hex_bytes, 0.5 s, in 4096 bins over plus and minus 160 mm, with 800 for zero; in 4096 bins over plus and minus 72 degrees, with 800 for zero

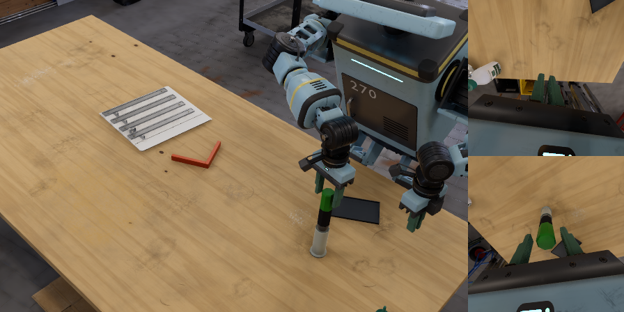R 278 1052 1114, 0 100 0, -59 0 81, 55. L 480 1044 1006, 0 100 1, 80 -1 59, 9. Base. Camera 2036, 2 64 77, 100 -3 0

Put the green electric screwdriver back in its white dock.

7F98015977FB7F880078C800800800800800800E99800800800
